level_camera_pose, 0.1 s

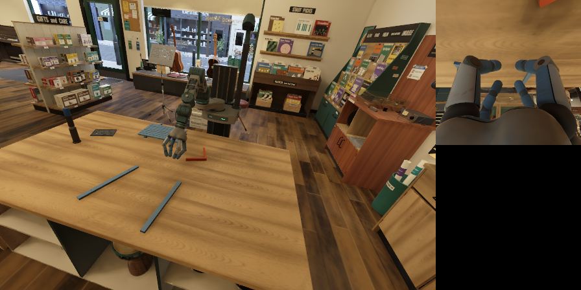R -199 606 863, -17 83 -54, 51 -39 -77, 46, tips 0 -32 157, 32 0 158, 0 32 157, -33 0 157. Base. Camera 695, 5 51 86, 99 -10 0
R450651466483583446551461423046t500500500i500500500m500500500r500500500 B500500500

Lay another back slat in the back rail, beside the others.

R457652455481579441551457426046i501500500
